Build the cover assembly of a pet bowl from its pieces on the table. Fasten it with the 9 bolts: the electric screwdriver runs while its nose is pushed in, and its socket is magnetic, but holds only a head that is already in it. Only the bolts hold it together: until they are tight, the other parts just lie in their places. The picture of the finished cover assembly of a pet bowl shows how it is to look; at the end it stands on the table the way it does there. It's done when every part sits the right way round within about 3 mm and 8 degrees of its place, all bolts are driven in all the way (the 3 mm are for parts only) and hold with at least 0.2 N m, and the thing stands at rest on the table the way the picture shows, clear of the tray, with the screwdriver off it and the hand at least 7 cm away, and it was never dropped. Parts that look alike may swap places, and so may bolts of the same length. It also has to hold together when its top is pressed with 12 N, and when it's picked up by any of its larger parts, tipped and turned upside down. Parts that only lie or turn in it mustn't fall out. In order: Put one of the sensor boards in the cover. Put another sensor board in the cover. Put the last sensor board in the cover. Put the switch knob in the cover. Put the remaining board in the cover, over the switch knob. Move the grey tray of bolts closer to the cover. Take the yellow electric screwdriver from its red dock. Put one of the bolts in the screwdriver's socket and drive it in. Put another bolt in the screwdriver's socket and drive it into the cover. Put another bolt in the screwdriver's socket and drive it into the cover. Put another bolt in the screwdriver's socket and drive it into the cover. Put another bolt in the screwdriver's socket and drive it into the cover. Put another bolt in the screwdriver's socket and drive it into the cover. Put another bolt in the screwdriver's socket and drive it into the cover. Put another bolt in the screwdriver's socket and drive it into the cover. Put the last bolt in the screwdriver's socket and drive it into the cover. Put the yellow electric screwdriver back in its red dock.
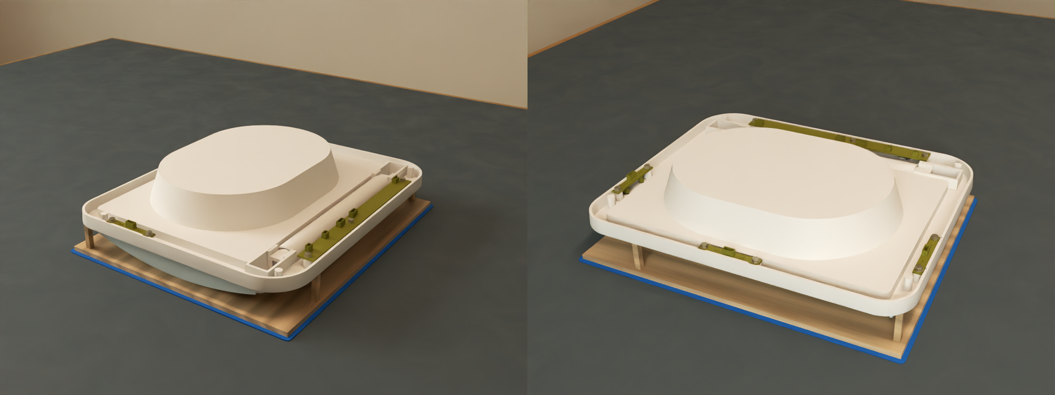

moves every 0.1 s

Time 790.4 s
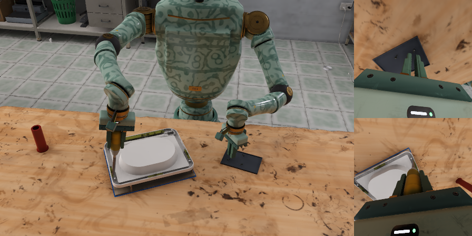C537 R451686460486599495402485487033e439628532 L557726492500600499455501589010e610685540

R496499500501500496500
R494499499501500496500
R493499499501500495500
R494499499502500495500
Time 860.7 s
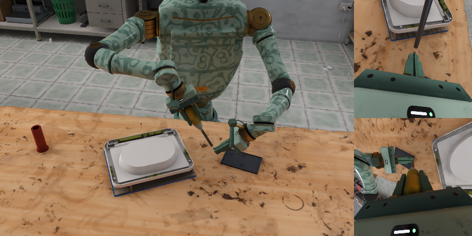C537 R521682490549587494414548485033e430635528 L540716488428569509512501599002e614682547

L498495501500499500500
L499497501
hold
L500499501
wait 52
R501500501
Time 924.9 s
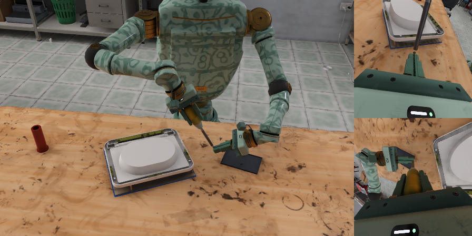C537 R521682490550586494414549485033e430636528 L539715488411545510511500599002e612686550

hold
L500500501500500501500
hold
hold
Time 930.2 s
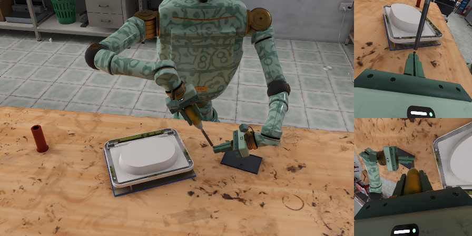C537 R521682490550586494414549485033e430636528 L539715488410541510511500599002e611687551

R500501500
R501501500
R501501501
R501500501
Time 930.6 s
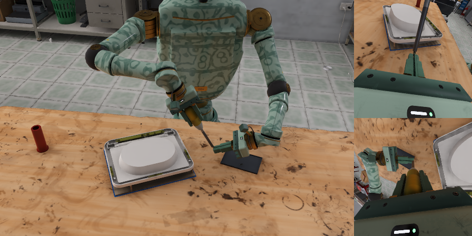C537 R521683490550586494414549485033e430637528 L539715488410541510511500599002e611687551

R501500501
R501500501
R501500501
R501500501
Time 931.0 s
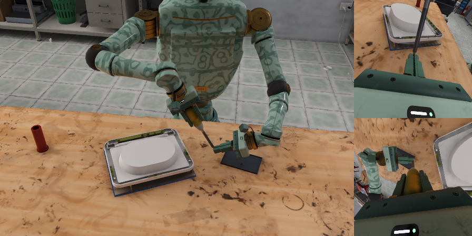C537 R522683490550586494414549485033e430637528 L539715488410542510511500599002e611687551

R502501501
R502502501
R502502500
R503503500
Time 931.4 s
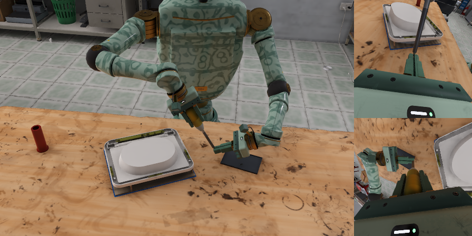C537 R522684490550586494414549485033e431637527 L539716488410542510511500599002e611687551

R503504501
R503504501
hold
R502503501
hold
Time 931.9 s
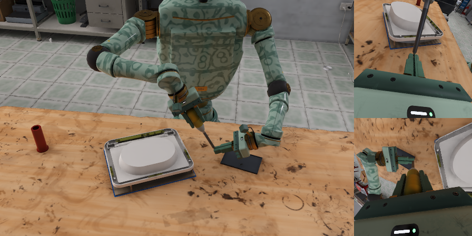C537 R523685490550587494414548485033e431638527 L539716488410543510511500599002e611687551

R502503501
hold
R502503501
hold
R501503501
R500501501
R499500501
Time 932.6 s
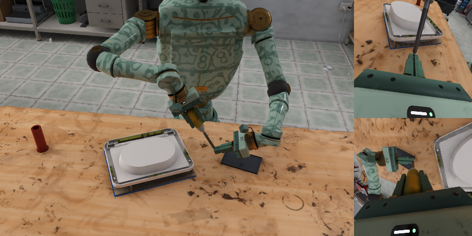C537 R523685490550586494414549485033e431638527 L539716488410543510511500599002e611687551

R499499501
hold
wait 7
R500500501
R499498501
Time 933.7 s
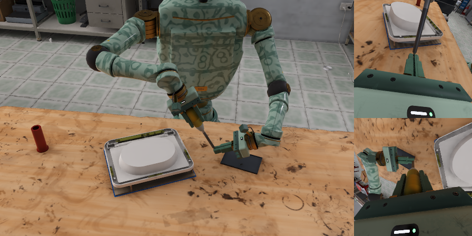C537 R522684490550586494414549485033e431637527 L539716488410542510511500599002e611687551

R498497501
R498497501
R498496501 L500498500499500497500
R498496501 L501499500499500492500
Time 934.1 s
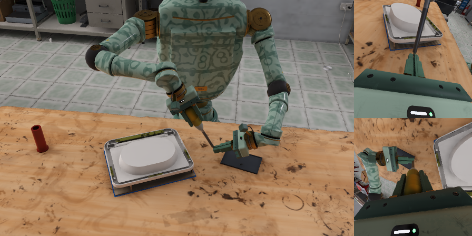C537 R521683490550586494414549485033e430637528 L538715488410543510511501599002e611687551

R499496501 L502499501499500489500
L502499501499500488500
L501499500499500492500
hold
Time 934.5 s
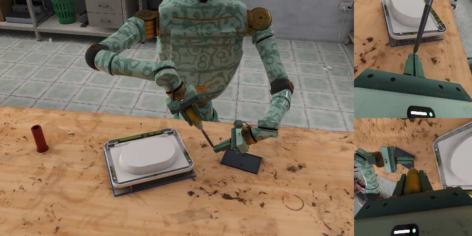C537 R521682490550586494414549485033e430636528 L539715488417556509511500599002e614684549

hold
R500498501
hold
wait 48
R500498500
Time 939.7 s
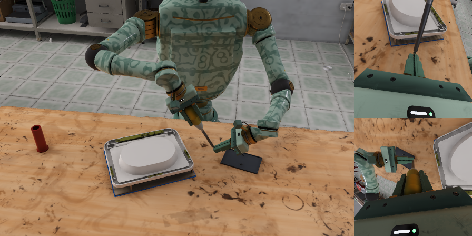C537 R521682490550586494414549485033e430636528 L539715488418556509511500599002e614684549

hold
R501498500
R501499500
R501500500
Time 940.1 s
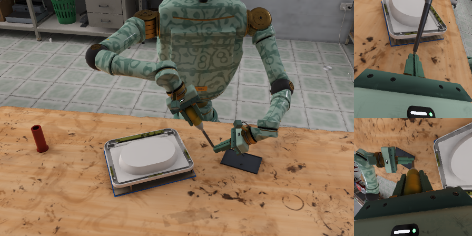C537 R521682490550586494414549485033e430636527 L539715488418556509511500599002e614684549

R501501501
R501500501
R501500501
R502501501
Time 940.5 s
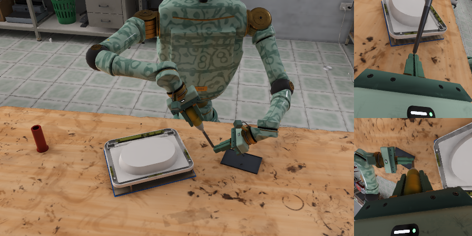C537 R522683490550587494414548485033e431637527 L539715488418557509511500599002e614684549

R502502501
R502502501
R502503500
R503503500
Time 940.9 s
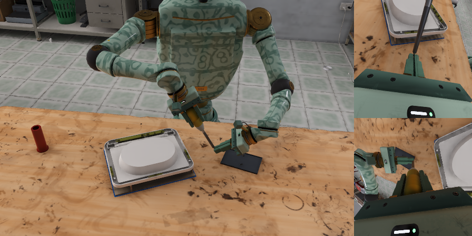C537 R522684490550587494414548484033e431637527 L540715488418557509511500599002e614684549

R503503501
R502503501 L498497501
R502504501
hold
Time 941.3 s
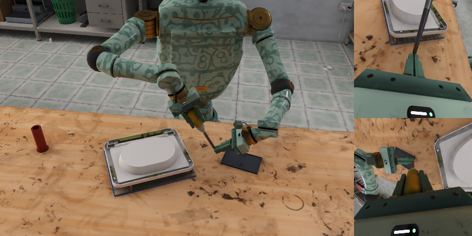C537 R523685490550586494414549485033e431638527 L540716488419557509511500599002e614684549

R502502501
R502502501
hold
hold
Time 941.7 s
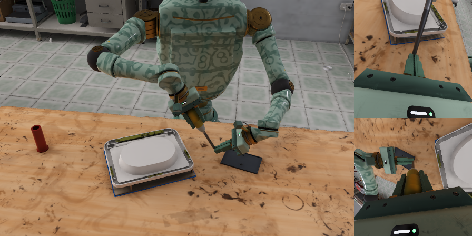C537 R523685490550587494414548484033e432638527 L540716488419557509511500599002e614684549

R501502500
hold
hold
R501500501
